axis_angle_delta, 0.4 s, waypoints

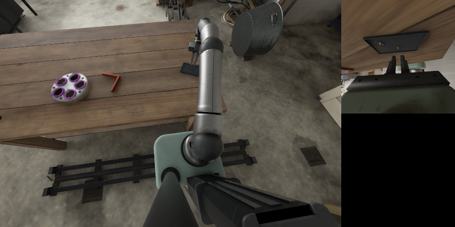R 595 -93 52, -64 32 -70, -45 -89 0, 12. Base. Camera -9 142 631, 40 -5 -91, -13 -99 0

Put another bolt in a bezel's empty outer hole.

position: -0.9 0.3 -3.6; rotation: 0.23 0.23 -0.95 1.5
